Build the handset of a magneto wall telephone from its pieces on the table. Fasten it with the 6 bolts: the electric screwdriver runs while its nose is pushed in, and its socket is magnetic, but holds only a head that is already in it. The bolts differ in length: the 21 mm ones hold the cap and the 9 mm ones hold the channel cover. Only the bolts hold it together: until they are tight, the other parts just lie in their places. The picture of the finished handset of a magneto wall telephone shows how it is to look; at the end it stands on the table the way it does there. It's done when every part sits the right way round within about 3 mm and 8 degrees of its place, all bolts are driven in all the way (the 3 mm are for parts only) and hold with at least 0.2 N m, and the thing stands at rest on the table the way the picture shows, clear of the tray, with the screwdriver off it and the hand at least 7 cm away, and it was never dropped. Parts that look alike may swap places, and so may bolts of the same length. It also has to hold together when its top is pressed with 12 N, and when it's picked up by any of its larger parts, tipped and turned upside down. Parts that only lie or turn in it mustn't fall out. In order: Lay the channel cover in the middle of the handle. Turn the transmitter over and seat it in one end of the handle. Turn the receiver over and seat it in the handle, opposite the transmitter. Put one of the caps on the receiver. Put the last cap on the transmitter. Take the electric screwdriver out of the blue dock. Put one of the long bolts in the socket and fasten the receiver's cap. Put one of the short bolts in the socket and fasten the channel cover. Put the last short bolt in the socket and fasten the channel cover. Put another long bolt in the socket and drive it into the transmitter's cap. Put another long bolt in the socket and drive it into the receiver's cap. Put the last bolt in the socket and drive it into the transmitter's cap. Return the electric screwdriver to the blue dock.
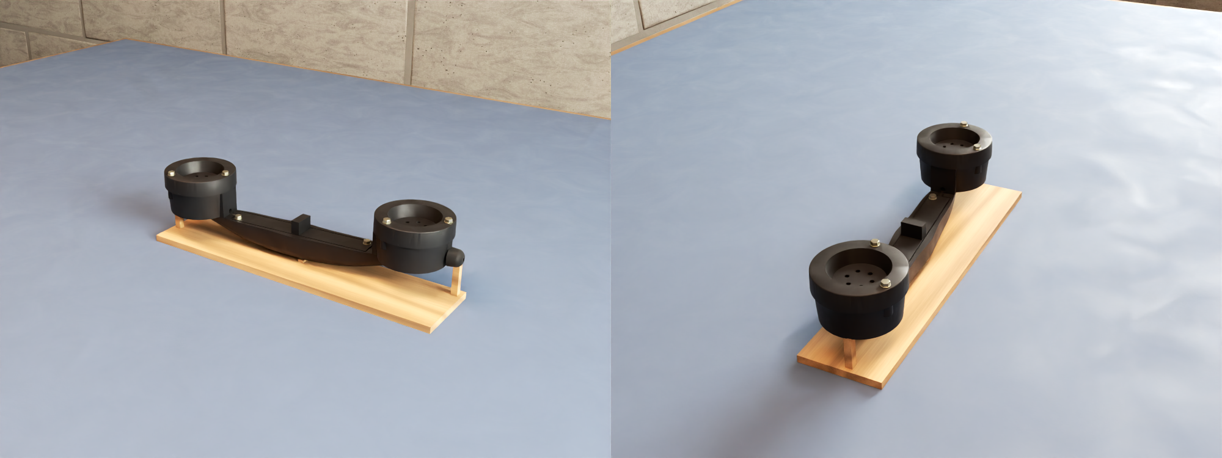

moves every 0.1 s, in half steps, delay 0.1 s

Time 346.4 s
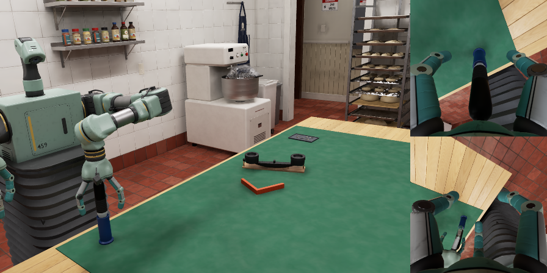C517 R369597452500600501428500569080t500452647i541524646m458524646e299538454 L416627509499600500432499427108t500563647i552470647m445468647e456560567

Lt500494500i496502500m504502500
Lt500495500i497502500m504502500
Lt500504500i497502500m504502500
Lt500498500i489506499m512507499
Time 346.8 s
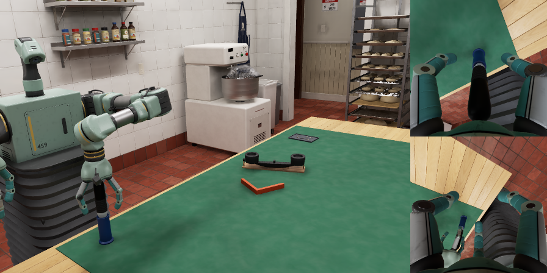C517 R369597452500600501428500569080t500452647i541524646m458524646e299538454 L416627509499600500432499427091t500554647i546474647m453473647e456560566

Lt500490499i481511497m520511497
Lt500481498i478512495m522513495
Lt500499500i508495501m493496501
Li515491502m488493501
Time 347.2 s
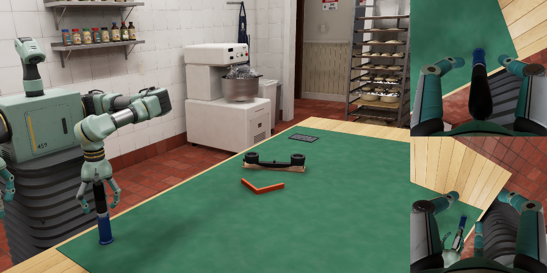C517 R369597452500600501428500569080t500452647i541524646m458524646e299538454 L415627509499600500432499427063t500545646i529483645m466480646e456560566

Lm485491501
Lm493496500
Lm500499500
Lt500497500i497502500m503501500
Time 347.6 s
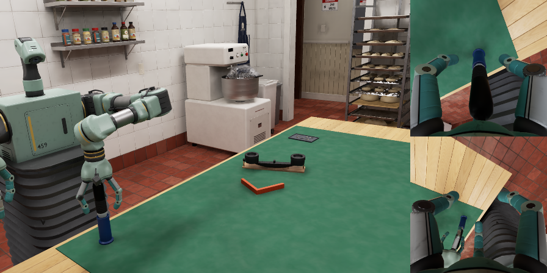C517 R369597452500600501428499569080t500452647i541524646m458524646e299538454 L416627509499600500432499427087t500550647i543475647m453473647e456560566

Lt500496500m504502500
Lm504503500
Lm504503500
Lt500497500i496502500m504502500
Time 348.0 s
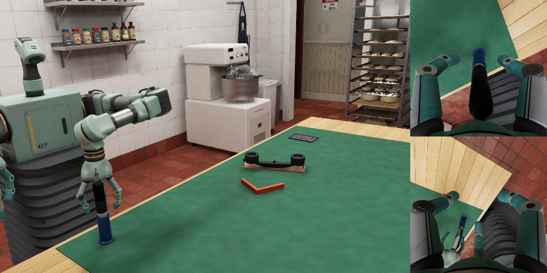C517 R369597452500600501428500569080t500452647i541524646m458524646e299538454 L416627509499600500432499427080t500547647i541476647m457475647e456560566

Lt500491498i489507498m510506498
Lt500484497i481511495m517510496
Lt500481496i477513493m522513494
Lt500504502i506496502m499499501
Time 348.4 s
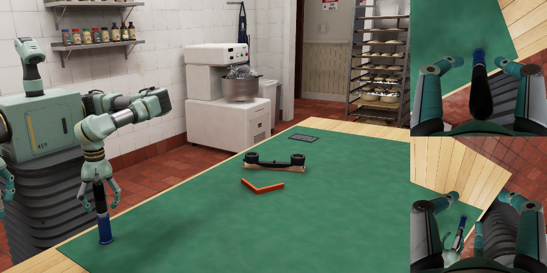C517 R369597452500600501428500569080t500452647i541524646m458524646e299538454 L416627509499600500432499427061t500538645i531482645m464479646e456560566

Lt500511503m496498502
Lt500509502i512493504m498499501
Lt500502500i505498500m500500501
Li501500500m501501500
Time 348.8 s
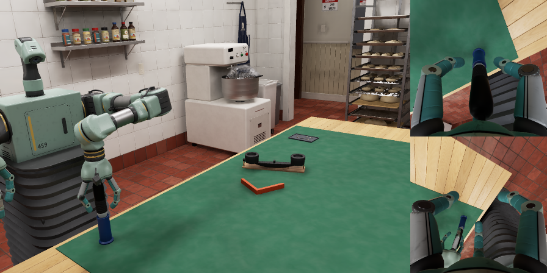C517 R369597452500600501428500569080t500452647i541524646m458524646e299538454 L416627509499600500432499427066t500541647i534480647m463479647e456560566

hold
Lm502502499
hold
Lm503502499
hold
Lm503502500
hold
Lm504502500
hold
Lt500495500i496502500m501501500
hold
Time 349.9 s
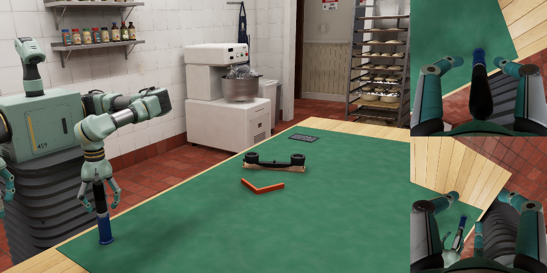C517 R369597452500600501428500569080t500452647i541524646m458524646e299538454 L416627509499600500432499427065t500540646i535480647m464479647e456560566

Lt500495500i496502500m500500499
Lt500495500i496502500
Lt500495500i496502500m501500500
Lt500495500i496502500m501500500
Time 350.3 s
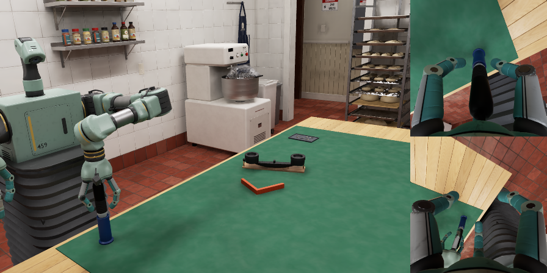C517 R369597452500600501428500569080t500452647i541524646m458524646e299538454 L416627509499600500432499427058t500533646i530483647m463479646e456560566

Lt500495500i496502500m500500501
Lt500495500i496502500m500501500
Lt500495500i496502500
Lt500495500i496503500m500500499
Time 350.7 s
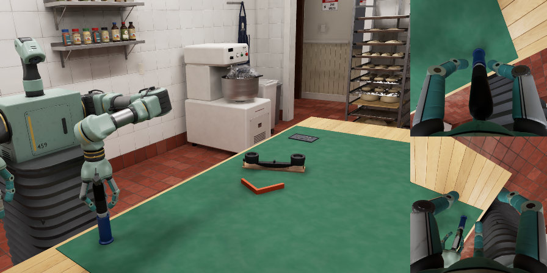C517 R369597452500600501428500569080t500452647i541524646m458524646e299538454 L416627509499600500432499427050t500527646i526485647m463479647e456560566

Lt500496500i496503500
Lt500496500i496503500
Lt500496500i496502500
Lt500496500i496502500
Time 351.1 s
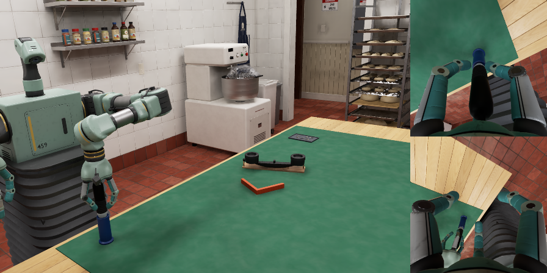C517 R369597452500600501428500569080t500452647i541524646m458524646e299538454 L416627509499600500432499427043t500521646i521488647m463478646e456560566

Lt500496500i496502500
Lt500496500i496502500
Lt500496500i496502500
Lt500496500i495502500
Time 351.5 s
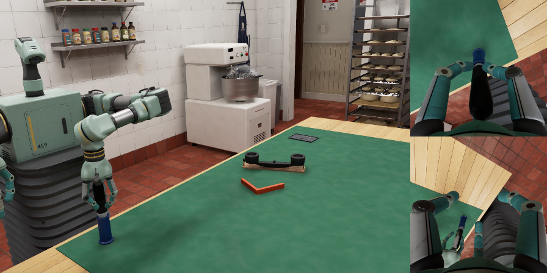C517 R369597452500600501428500569080t500452647i541524646m458524646e299538454 L416627509499600500432499427037t500516646i517490647m463478646e456560566

Lt500496500i495503500
Lt500495500i495503500
Lt500495500i495503500
Lt500495500i495503500
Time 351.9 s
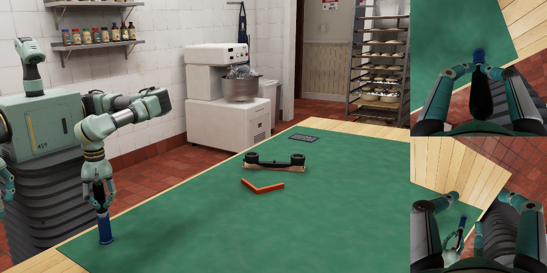C517 R369597452500600501428500569080t500452647i541524646m458524646e299538454 L416627509499600500432499427029t500511647i511493647m463478646e456560566

Lt500495500i495503500
Lt500499500i495503500
Lt500499499i498501498m502501500
Lt500495497i494504495m507504499
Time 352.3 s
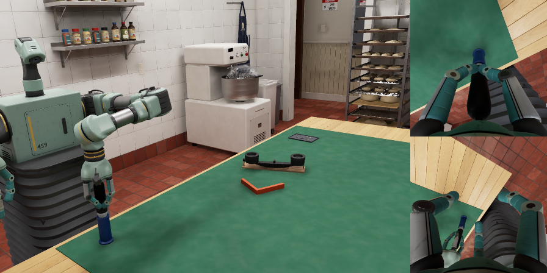C517 R369597452500600501428500569080t500452647i541524646m458524646e299538454 L416627509499600500432499427024t500508647i507496648m462478646e456560566

Lt500491495i490506492m512507498
Lt500490495i489507493m513508498
Li489507493m512508497
hold
hold
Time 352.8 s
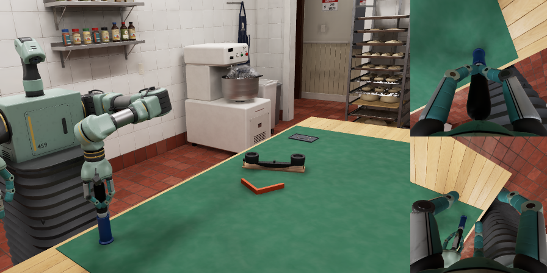C517 R369597452500600501428500569080t500452647i541524646m458524646e299538454 L416627509499600500432499427021t500507646i505496646m465479646e456560566

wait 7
Lt500483490i480512485m523514493
Lt500474482i470518472m535521484
Lt500473480i468519469m538522481
hold
L498482502
L498458500m537523481
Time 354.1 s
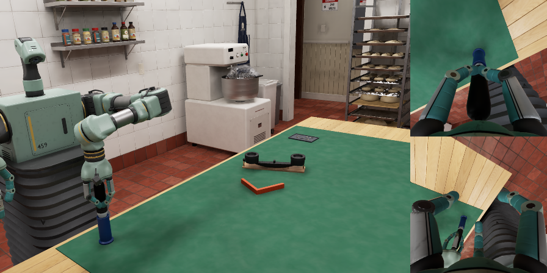C517 R369597452500600501428500569080t500452647i541524646m458524646e299538454 L416627509499600500432499427018t500505645i504496645m465479646e456560566

L496428499
L492402499
L492388501
L496380503
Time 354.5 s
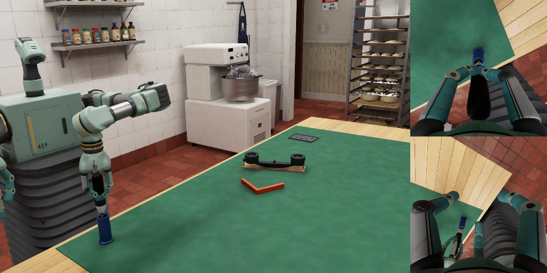C517 R369597452500600501428499569080t500452647i541524646m458524646e299538454 L415619509499600499432499427018t500505645i504496645m466479646e455554567

L501388504e481436507
L501402504
L500430502
hold
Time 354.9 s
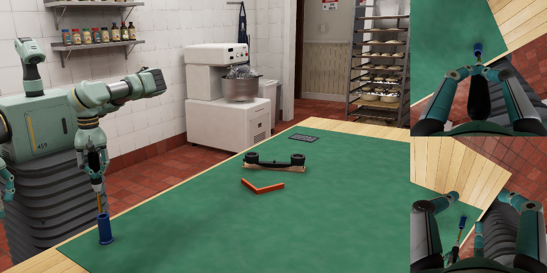C517 R369597452500600501428500569080t500452647i541524646m458524646e299538455 L415600509499600499431499427018t500505645i504496645m466479646e452543568

hold
L501494504
hold
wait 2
L499496504
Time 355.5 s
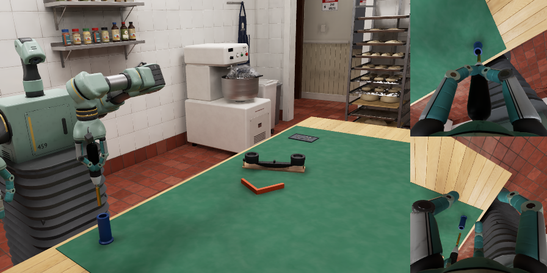C517 R369597452500600501428500569080t500452647i541524646m458524646e299538455 L415596508499600499431499427018t500505645i504496645m466479646e451540569

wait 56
Rt500497501i504502501m497502501
Rt500487503i512507503m488507503
Rt500479502i522512502m478512502
Rt500475500i525514500m476514500
Rt500479498i519510498m482511498
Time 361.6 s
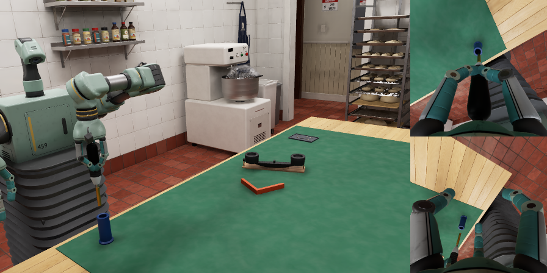C517 R369597452500600501428500569105t500439649i552531649m447530649e299538455 L415596509499600499431499427018t500505645i504496645m466479646e451540569

Rm490506498
Rt500494498
Ri501501499
hold
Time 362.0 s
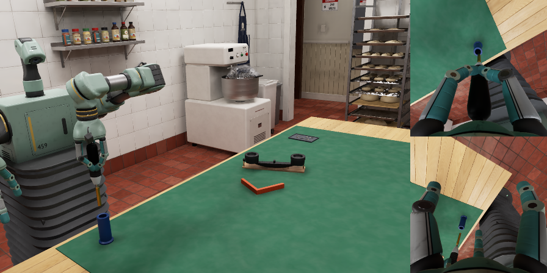C517 R369597452500600501428500569142t500419647i571540647m429541647e299538455 L415596509499600499431499427018t500505645i504496645m466479646e451540569

hold
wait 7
Rt500501500 L503496506
L515494518502496500500
L531494536502494500500
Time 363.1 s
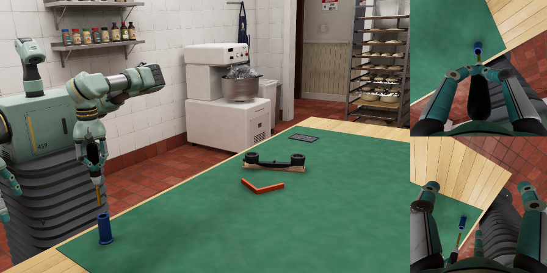C517 R369597452500600501428500569142t500418646i571541646m429541647e299538455 L415596509499600499431499427018t500505645i504496645m466479646e451540569

L551496557500490500500
R503498508t500501501i498499501m502499501 L567500575500488500500
R517508522t500501500i499499500m501499500 L582500591500484500500
R531520536m501499500 L592500602500484500500m537522481
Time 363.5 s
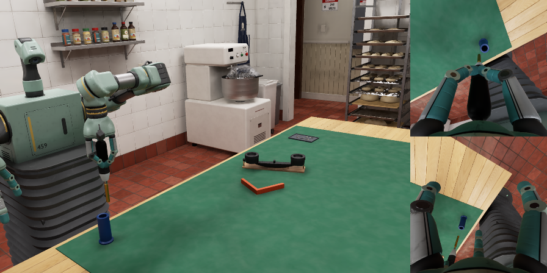C517 R369597452500600501428500570142t500419647i571541647m429541647e299538455 L422596516500600500435499424018t500505645i504496645m465480646e457540577

R548534554t500505501i494496502m506496502 L593496610500482500500
R560544566t500511503i487492504m513492504 L593496612500482500500
R570550577t500516504i479488505m521488505 L590494608502482500500
R574552580t500512502i484491503m515491503 L592494602502482500500
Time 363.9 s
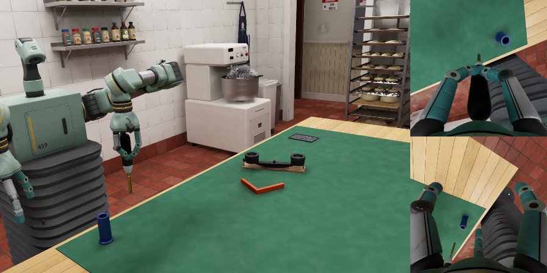C517 R376602459500600500428499570134t500424648i565537648m435537649e306539453 L438596533500600499443499418018t500505645i504496645m466479646e466541598

R578554582t500511501i485492501m514492501 L590496602502482500500
R578554580t500504499i495497499m505497499 L588500605502482500500
R580556579500502498500t500507499i492496499m509495499e613520510 L586500603500482500500
R582556577t500503498i498499498m503499498 L583498597500484500500
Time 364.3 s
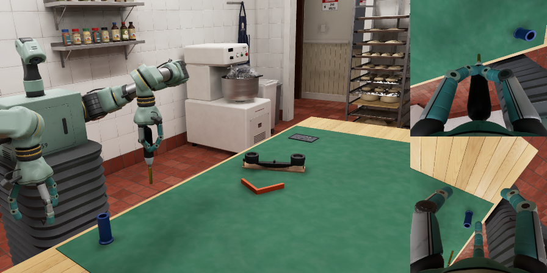C517 R389611472499600500428499569096t500439650i546527651m453527652e323542453 L453597550500600500452500412018t500505645i504496645m466479646e470542618

R582558577t500488497i517510496m483510495 L575498586500484500500
R578558578t500487497i517510496m482510496 L567496571502486500500
R574558578t500490498 L555496557502490500500
R572556577t500499499i504503498m496502498 L543494544502492500500
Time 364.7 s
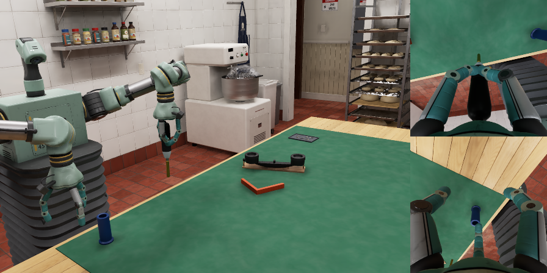C517 R404621485500600500429500570114t500432647i555532648m445532648e342546456 L467597565499600499460499408018t500505645i504496645m466479646e469545635

R565550569 L524494527
R558544562i499499500 L508494513
R546536552
R536528541
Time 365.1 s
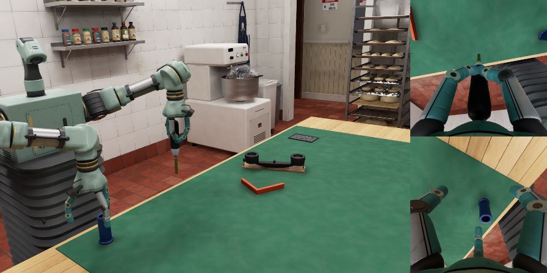C517 R415630497500600500429500570121t500432647i559535647m441534647e358552461 L473597571499600499464499407018t500505645i504496645m466479646e468546641

R522516525500502500500
hold
hold
R496498501
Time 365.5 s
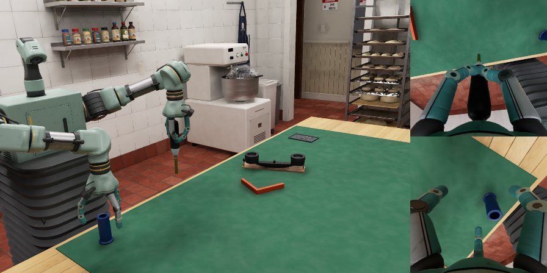C517 R421634502499600500429500571120t500432646i559534647m441534647e365555465 L473597571499600500464500407018t500505645i504496645m466479646e468546640

hold
hold
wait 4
B500502500
B500506500
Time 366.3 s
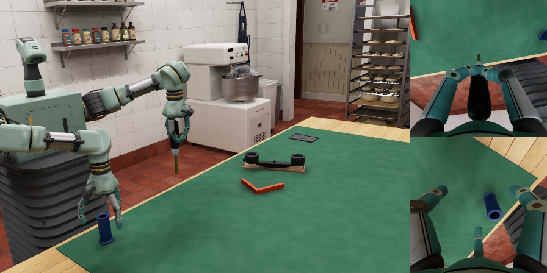C517 R421635502499600500429500571120t500432646i559534647m441534647e365555465 L473597571499600500464500407018t500505645i504496645m466479646e468546640

B500510500
L501496504 B500513500
B500517500
B500521500
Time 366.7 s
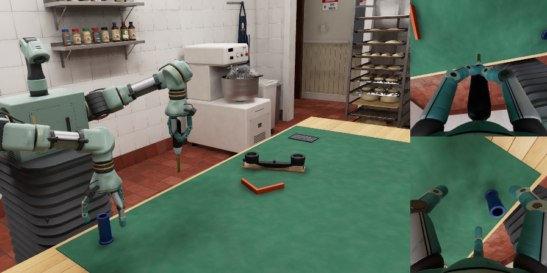C517 R423635505499600500429500571120t500432646i559534647m441534647e367555468 L475597574500600500464500407018t500505645i504496645m466479646e471546643

B500524500
B500527500
B500530500
B500534500
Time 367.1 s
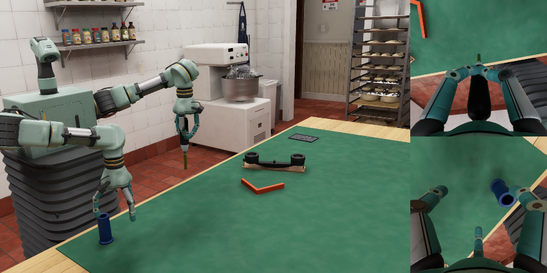C517 R430635512500600500429500571120t500432646i559534647m441534647e373555475 L482597581500600500464500407018t500505645i504496645m466479646e477546650

B499537500
B499541500
B500544500
B500547500
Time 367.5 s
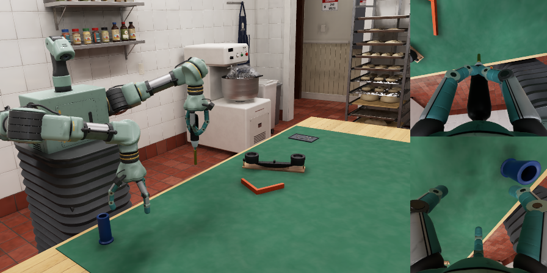C517 R440635524500600500429500571120t500432646i559534647m441534647e382555486 L492597593500600500464500407018t500505645i504496645m466479646e486546661

B500549500
B500552500
B500555500
B499557500
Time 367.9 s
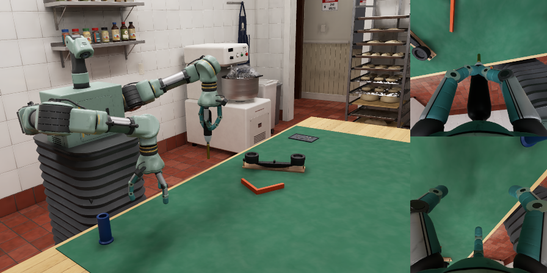C517 R453635539499600500429500571120t500432646i559534647m441534647e395555501 L505597608500600500464500407018t500505645i504496645m466479646e499546676

B499559500
B500562500
B500565500
B500566500
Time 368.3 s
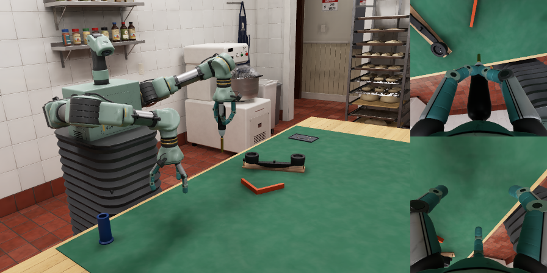C517 R468634558500600500429500571120t500432646i559534647m441534647e410555519 L520597627500600500463500407018t500505645i504496645m466479646e514546694

B499568500
B499569500
B499571500
B500572500
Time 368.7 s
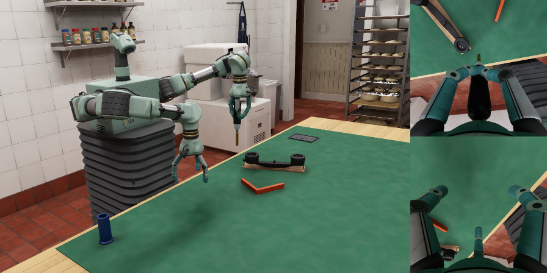C517 R486635579499600500429500571120t500432646i559534647m441534647e428555539 L538597648499600500463500407018t500505645i504496645m466479646e532546715

B500574500
B500574500
B499575500
B499576500
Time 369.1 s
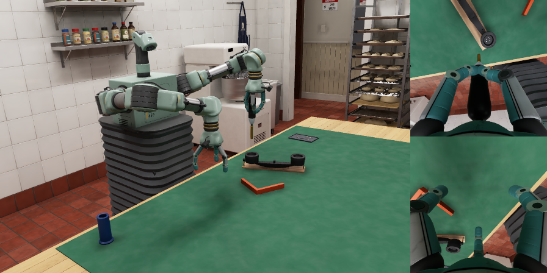C517 R506635601499600500429500571120t500432646i559534647m441534647e447555562 L558597670499600500463499407018t500505645i504496645m466479646e551546737

B500577500
B500577500
B500577500
B499577500
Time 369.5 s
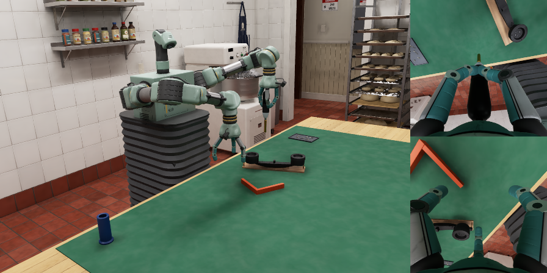C517 R526634625499600500429500571120t500432646i559534647m441534647e467555585 L578597694499600500463499407018t500505645i504496645m466479646e571546761

B499576500
B499576500
B500576500
B500575500
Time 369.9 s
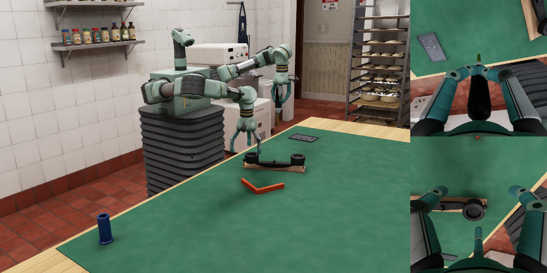C517 R545634648499600500429500571120t500432646i559534647m441534647e487555609 L598597717500600500463500407018t500505645i504496645m466479646e591546784

B500574500
B499573500
B499572500
B500570500
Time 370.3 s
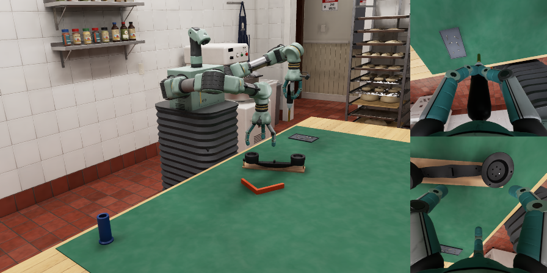C517 R565635671499600500429499571120t500432646i559534647m441534647e506555631 L617597740499600500463500407018t500505645i504496645m466479646e610546807

B500569500
B500567500
B499565500
B500563500
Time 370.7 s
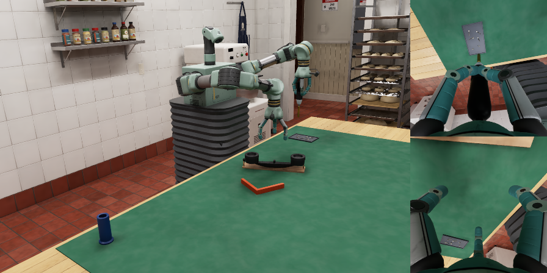C517 R583635692499600500429500571120t500432646i559534647m441534647e524555653 L635597761499600500463499407018t500505645i504496645m466479646e629546828

B500561500
B500559500
B499556500
B499554500
